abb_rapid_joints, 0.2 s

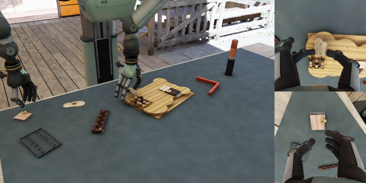R joints 64 98 -86 111 -66 -2 -33, 327 -532 87, 2 6 -100, -71 70 3, 28, tips 0 -24 145, 23 22 146, 0 22 146, -23 22 146. L joints 97 -6 -124 94 -54 4 115, 426 -68 51, 0 -1 -100, -27 96 -1, 27, tips 0 25 130, 23 -78 145, 0 -21 131, -23 -77 145. Torso joints 742. Base. Camera 1340 -570 644, -75 44 -50, 51 86 0
T_ROB_R: MoveAbsJ [63.7,97.5,-85.8,111.0,-66.2,-1.6,-32.6], vmax, fine, tool0;
T_ROB_R: g_MoveTo 27.7;
T_ROB_R: Set_thumb [0.0,-23.6,144.8];
T_ROB_R: Set_index [23.0,21.5,146.3];
T_ROB_R: Set_middle [0.0,21.7,146.4];
T_ROB_R: Set_ring [-23.0,22.3,146.3];
T_ROB_L: MoveAbsJ [97.3,-6.2,-124.5,94.3,-53.8,4.3,115.4], vmax, fine, tool0;
T_ROB_L: g_MoveTo 27.3;
T_ROB_L: Set_thumb [0.0,24.5,129.5];
T_ROB_L: Set_index [23.0,-77.5,144.9];
T_ROB_L: Set_middle [0.0,-20.5,130.8];
T_ROB_L: Set_ring [-23.0,-77.5,144.8];
Set_torso [742.4];
Set_base [0.0,0.0,0.0];

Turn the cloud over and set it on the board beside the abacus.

T_ROB_R: MoveAbsJ [63.3,95.9,-85.1,108.8,-68.9,-3.2,-30.4], vmax, fine, tool0;
T_ROB_R: g_MoveTo 27.4;
T_ROB_R: Set_thumb [0.0,-24.2,144.7];
T_ROB_R: Set_index [23.0,20.9,145.7];
T_ROB_R: Set_middle [0.0,22.3,146.7];
T_ROB_R: Set_ring [-23.0,22.4,146.2];
T_ROB_L: MoveAbsJ [97.3,-6.2,-124.4,94.4,-53.8,4.3,115.4], vmax, fine, tool0;
T_ROB_L: g_MoveTo 12.8;
T_ROB_L: Set_thumb [0.0,11.4,122.4];
T_ROB_L: Set_index [23.0,-77.6,144.9];
T_ROB_L: Set_middle [0.0,0.4,119.8];
Set_base [0.0,0.1,0.0];
